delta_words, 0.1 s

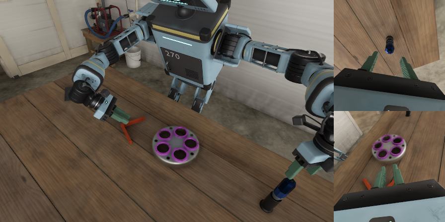R -152 552 560, 80 59 -8, -10 0 -100, 20. L 403 462 273, 0 100 0, 98 0 20, 62. Base. Camera 713, 3 67 75, 100 -4 0

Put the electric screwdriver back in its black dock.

done
